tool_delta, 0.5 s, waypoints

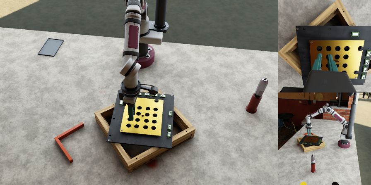R -27 841 661, 1 100 1, 21 -1 98, 16. Camera 966, 0 73 68, 100 0 0

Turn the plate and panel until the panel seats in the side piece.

R488517495499500431504
